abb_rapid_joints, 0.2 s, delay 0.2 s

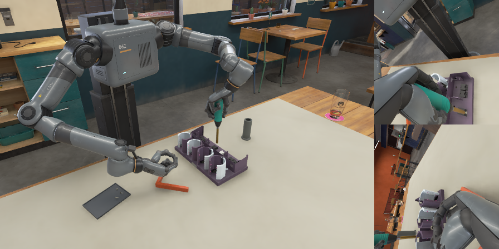R joints -4 54 -25 108 127 -29 30, 464 -127 106, -2 100 7, 85 5 -52, 0, tips 18 38 107, 24 50 109, 6 44 67, -13 41 60. L joints 58 54 -54 102 109 -93 -95, 495 129 195, 13 -1 -99, 86 50 11, 28, tips 17 -25 123, 26 -70 125, 6 -69 124, -14 -43 56. Torso joints 684. Base. Camera 1042 -695 731, -57 64 -51, 75 66 -1
T_ROB_R: MoveAbsJ [-4.4,53.8,-25.4,108.0,126.7,-29.5,29.8], vmax, fine, tool0;
T_ROB_R: g_MoveTo 0.0;
T_ROB_R: Set_thumb [17.5,38.1,106.8];
T_ROB_R: Set_index [24.2,49.8,108.6];
T_ROB_R: Set_middle [5.6,44.5,67.3];
T_ROB_R: Set_ring [-13.4,41.5,60.0];
T_ROB_L: MoveAbsJ [57.7,54.2,-53.9,101.8,108.6,-93.2,-94.7], vmax, fine, tool0;
T_ROB_L: g_MoveTo 28.0;
T_ROB_L: Set_thumb [17.1,-25.4,123.5];
T_ROB_L: Set_index [25.7,-70.4,124.6];
T_ROB_L: Set_middle [5.6,-69.4,124.1];
T_ROB_L: Set_ring [-13.6,-42.8,56.3];
Set_torso [683.6];
Set_base [0.0,0.0,0.0];

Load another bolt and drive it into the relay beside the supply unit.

T_ROB_R: MoveAbsJ [-4.4,53.8,-25.4,108.0,126.7,-29.5,29.7], vmax, fine, tool0;
T_ROB_R: Set_thumb [18.5,40.4,105.6];
T_ROB_R: Set_index [24.3,48.4,107.3];
T_ROB_R: Set_middle [5.6,44.5,67.2];
T_ROB_R: Set_ring [-13.2,41.5,59.9];
T_ROB_L: MoveAbsJ [57.7,54.3,-53.8,102.0,108.7,-93.2,-94.6], vmax, fine, tool0;
T_ROB_L: g_MoveTo 12.4;
T_ROB_L: Set_thumb [19.4,-51.5,114.4];
T_ROB_L: Set_index [26.6,-57.3,121.3];
T_ROB_L: Set_middle [4.6,-57.4,120.0];
T_ROB_L: Set_ring [-13.4,-42.1,56.9];
Set_base [-0.1,0.0,0.0];
